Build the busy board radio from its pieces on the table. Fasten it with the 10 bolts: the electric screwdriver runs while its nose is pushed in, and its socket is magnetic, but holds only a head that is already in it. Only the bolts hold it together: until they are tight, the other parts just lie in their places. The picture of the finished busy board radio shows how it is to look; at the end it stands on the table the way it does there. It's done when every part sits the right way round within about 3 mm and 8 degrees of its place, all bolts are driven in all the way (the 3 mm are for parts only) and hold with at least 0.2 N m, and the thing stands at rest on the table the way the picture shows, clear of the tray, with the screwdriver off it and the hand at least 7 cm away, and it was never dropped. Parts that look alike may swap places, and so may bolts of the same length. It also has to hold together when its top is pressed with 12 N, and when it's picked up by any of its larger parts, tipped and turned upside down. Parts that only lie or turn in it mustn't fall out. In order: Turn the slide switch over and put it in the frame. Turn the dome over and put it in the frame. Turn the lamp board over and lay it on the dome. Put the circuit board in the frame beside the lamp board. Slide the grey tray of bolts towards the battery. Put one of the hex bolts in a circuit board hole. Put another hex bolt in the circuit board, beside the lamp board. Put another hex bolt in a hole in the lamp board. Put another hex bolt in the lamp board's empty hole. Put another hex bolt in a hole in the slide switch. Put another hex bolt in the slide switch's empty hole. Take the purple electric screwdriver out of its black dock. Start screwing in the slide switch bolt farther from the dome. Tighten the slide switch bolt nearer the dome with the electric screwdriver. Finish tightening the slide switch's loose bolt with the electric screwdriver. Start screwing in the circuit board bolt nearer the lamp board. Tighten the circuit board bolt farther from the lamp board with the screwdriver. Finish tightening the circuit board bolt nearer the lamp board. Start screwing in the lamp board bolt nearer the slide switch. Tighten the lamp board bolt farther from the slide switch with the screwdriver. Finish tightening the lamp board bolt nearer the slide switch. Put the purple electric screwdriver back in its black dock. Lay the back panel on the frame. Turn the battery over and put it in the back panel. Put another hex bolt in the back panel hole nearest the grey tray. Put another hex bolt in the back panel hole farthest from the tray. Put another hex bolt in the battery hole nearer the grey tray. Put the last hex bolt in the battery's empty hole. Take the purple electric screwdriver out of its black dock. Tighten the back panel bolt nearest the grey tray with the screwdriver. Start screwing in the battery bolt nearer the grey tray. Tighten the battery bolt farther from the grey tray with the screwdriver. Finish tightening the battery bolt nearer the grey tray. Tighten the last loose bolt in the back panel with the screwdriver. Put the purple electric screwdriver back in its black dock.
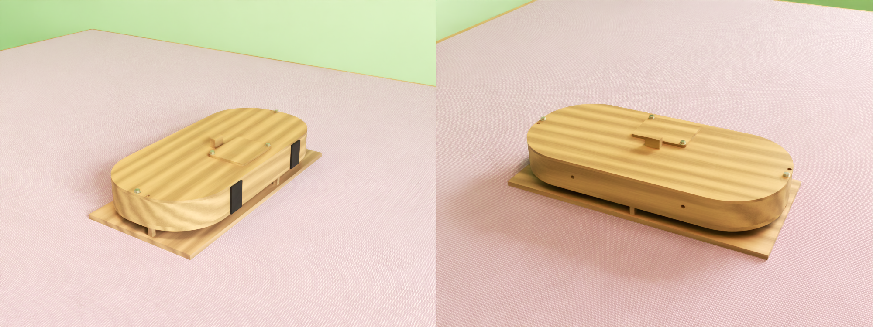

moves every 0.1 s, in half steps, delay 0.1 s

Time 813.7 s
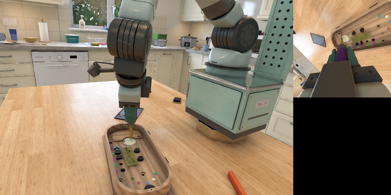C520 R492555366500589545501545411035e513440388

R500484494
R501486496
hold
hold
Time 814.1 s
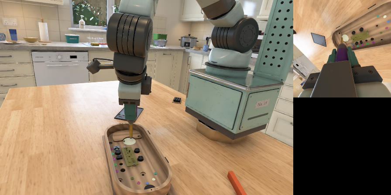C520 R492553365500589545501545411035e514439388

hold
Re509498488
hold
hold
hold
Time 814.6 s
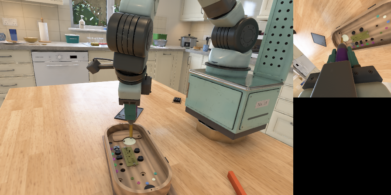C520 R492553365500589545501545411035e515438387

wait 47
R500494500500502500500
R501492502498508501500
R498488507494518500500
R496486512488530502500
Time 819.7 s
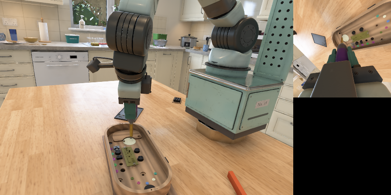C520 R492552365501590544499544410035e515438388

R493484515482544504500
R492486520477556508500
R491488522474564511500
R488488521474568516500
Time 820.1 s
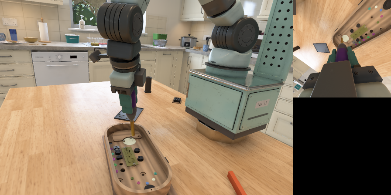C520 R491549368509594532471533410035e516434396

R486490520474568518500
R486492520475562519500
R489496517479552518500
R492502513486542514500
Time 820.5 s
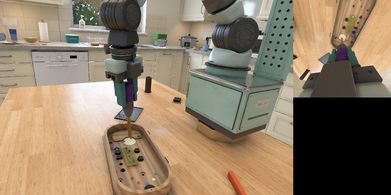C520 R489548373507599509429512430035e520427405

R493506511493526509500
R496508506496514506500
R499508503497506503500
R500506500
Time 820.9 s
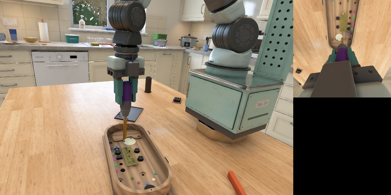C520 R487549375500600501415501447035e522424407

hold
hold
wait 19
R498498501
hold
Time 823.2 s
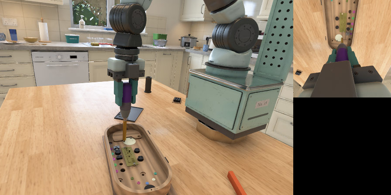C520 R487550375500600500415500447035e522425407

R498500501
R500502500
R500506500
R500506500
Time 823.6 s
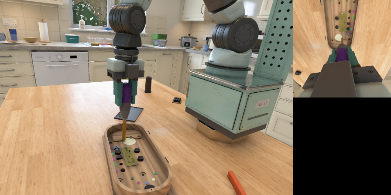C520 R487551375500600500415500447035e522425407

R500506500
hold
hold
R500500500
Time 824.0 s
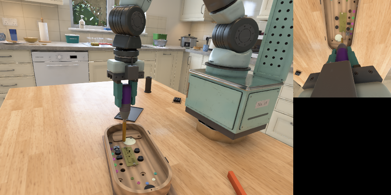C520 R487551375500600500415500447035e521426407

hold
hold
hold
R500500500
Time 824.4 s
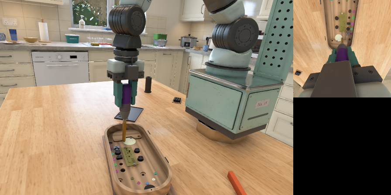C520 R487551375500600500415500447035e521425407

hold
hold
hold
hold
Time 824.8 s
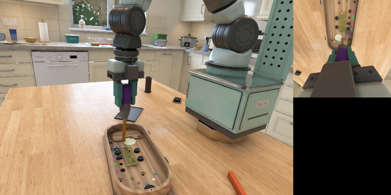C520 R487551375500600500415500447035e521425407

hold
hold
hold
hold
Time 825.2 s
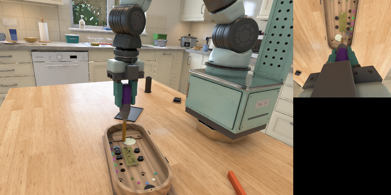C520 R487551375500600500415500447035e521425407

R500502500
R500504500
R500506500
R500506500
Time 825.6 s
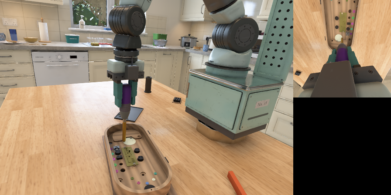C520 R487551375500600500415500447035e521425407

R500506500
R500506500
R500506500
R500506500
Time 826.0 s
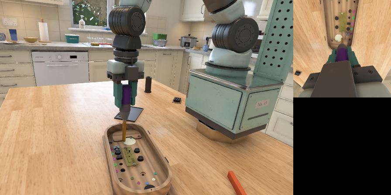C520 R487552375500600500415500447035e521426407

R500506500
R500506500
R500506500
R500506500
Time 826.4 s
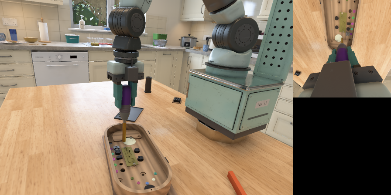C520 R487552375500600500415500447035e521426406

hold
R500506500
R500508500
hold
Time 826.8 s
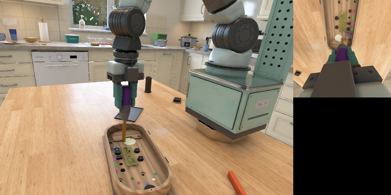C520 R487552375500600500415500447035e521426406

hold
hold
hold
R500506500
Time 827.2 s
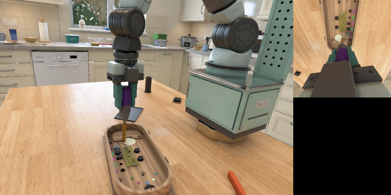C520 R487553375500600500415500447035e520426406

hold
R500508500
hold
hold
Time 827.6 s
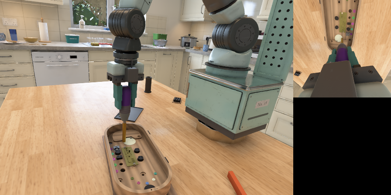C520 R487553375500600500415500447035e520427406

hold
hold
hold
hold
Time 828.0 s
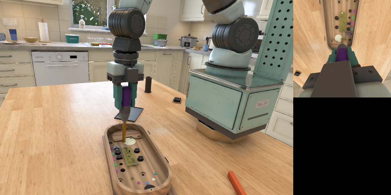C520 R487553375500600500415500447035e520427406

R500508500
hold
R500506500
hold
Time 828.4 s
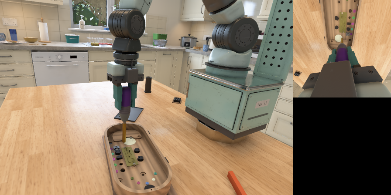C520 R487553375500600500415500447035e520427406

hold
hold
R500506500
hold
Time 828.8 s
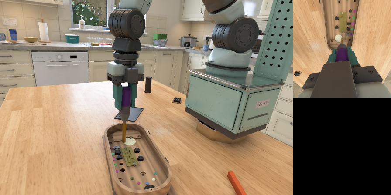C520 R487553375500600500415500447035e520427406

hold
hold
hold
Re492506507
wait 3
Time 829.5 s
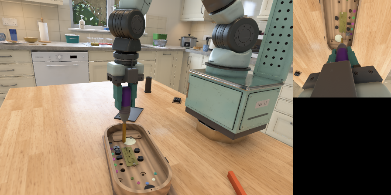C520 R487553375500600500415500447035e519427407

hold
hold
hold
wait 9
R499506498500500500500
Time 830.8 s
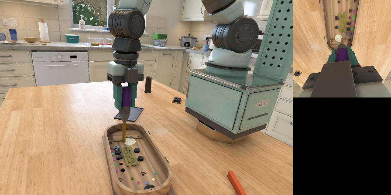C520 R487553375500600500415500447035e519427407

R497504499501500497500
R494502496504500494500
R489502493506500492500
R483504489508500487500
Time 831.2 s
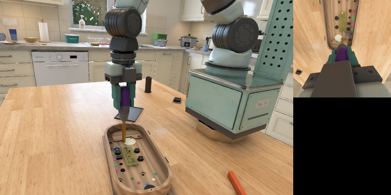C520 R486553374503600502415504447035e518428407

R478506485510502481500
R475508483513502478500
R474508482513500478500
R472508482515500476500
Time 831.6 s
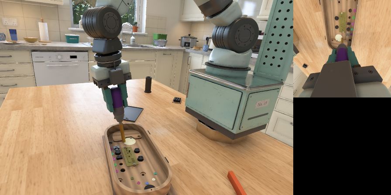C520 R481553371518598511417521449035e512435405

R472508482513500478500
R476506485512500481500
R478504487510500481500
R483502489508500487500
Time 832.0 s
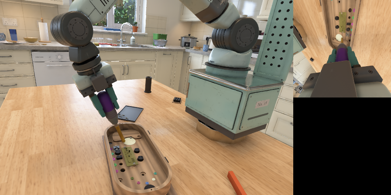C520 R476554368533592521422540452035e504447399

R490500495506500492500
R495498498
R497496499
R497490497
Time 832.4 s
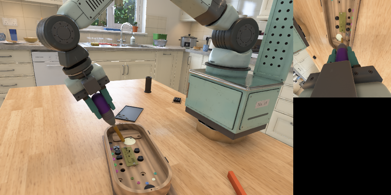C520 R474555367538589524424545453035e501454396

R494484496
R497486497
hold
R500498500
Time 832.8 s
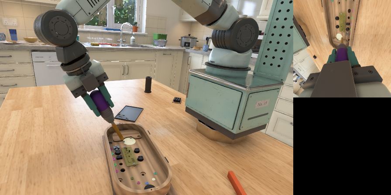C520 R474552367538589524424545453035e501453396

hold
hold
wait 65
R500494500
R500484500
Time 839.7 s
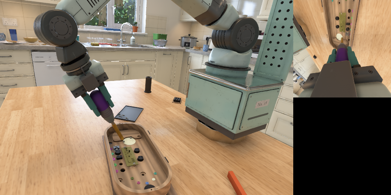C520 R473552367538589524424545453035e501453396

R501470504500502500500
R501460510500506500500
R504454524503512501500
R510454539504522505500
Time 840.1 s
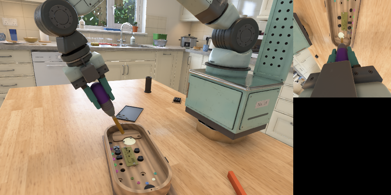C520 R474546368538589523423545455035e503449398

R516460562505534507500
R518472581507544508500
R522480598510552509500
R527484601510552511500
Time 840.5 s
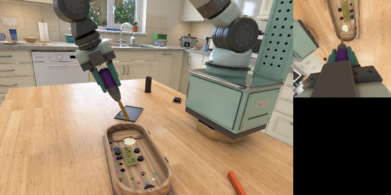C520 R477539382539591517412542479035e508439406

R527484607510556511500
R524486604510556509500
R520486605510556509500
R521490601510554509500
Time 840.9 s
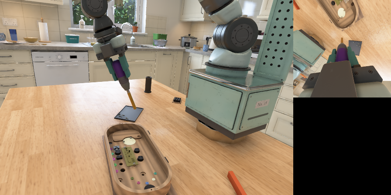C520 R483537404536593508408534519035e517428417

R522488603510556509500
R524486604510556509500
R522484605510556509500
R520486605511556507500
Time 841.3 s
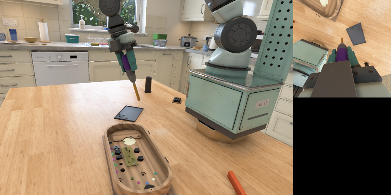C520 R487535425531595500421526556035e525421426

R520486605511558507500
R522486603511558507500
R524486602509558507500
R525486606509558507500
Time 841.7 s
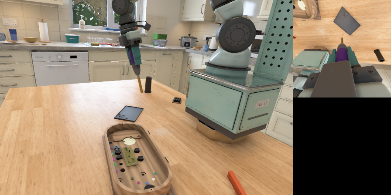C520 R492532446525597495450517585035e532418432

R525486606511558507500
R523484606511558507500
R522486609511558507500
R522488609508558506500
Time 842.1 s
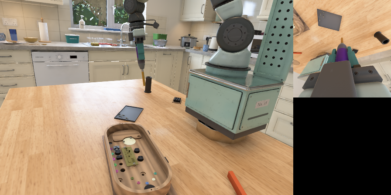C520 R497529468518598493489509599035e536417439

R523488611508558506500
R524488608509558507500
R523486606511558507500
R524484608510558505500
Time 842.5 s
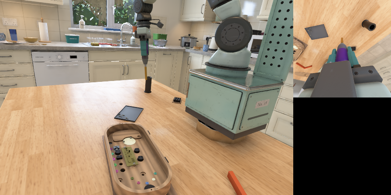C520 R502527491510599493530504595035e538418446

R524482608508560506500
R526484608508560506500
R522492598508556506500
R521502588508550506500
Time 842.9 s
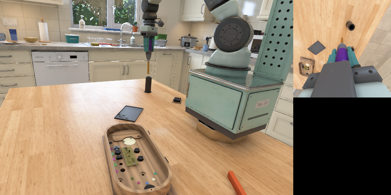C520 R506524513504600496567500575035e537421454

R515510571506540504500
R512514551505528502500
R506516530503516503500
R503516514
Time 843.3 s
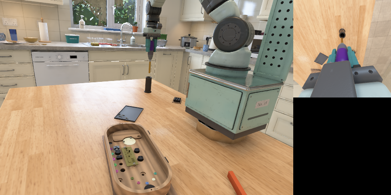C520 R509527526501600499584500555035e535426461

R499510504
hold
hold
hold
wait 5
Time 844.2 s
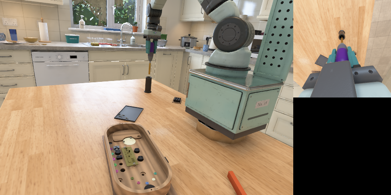C520 R510529527500600500584500554035e535427462

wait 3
R500500500
R499504498
R497510499
R497524499
R498540501
R500556500
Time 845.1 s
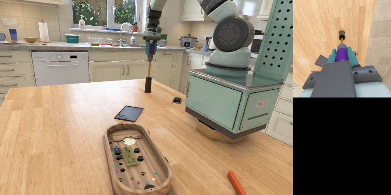C520 R509531527500600500584500554035e534428463

R500564500
R500566500
R499560498
R499546498
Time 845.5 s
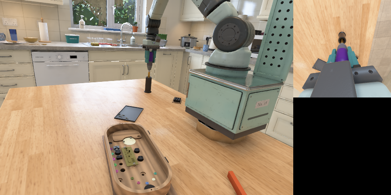C520 R509544527500600500584500554035e531434468

R500530500
R501514502
hold
R500498500
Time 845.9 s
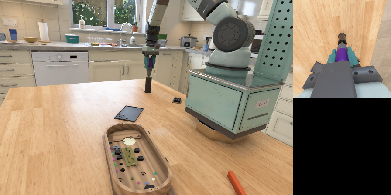C520 R509552527500600500584500554035e529438471

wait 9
R503502501
R503504501
R503508501
R500508500
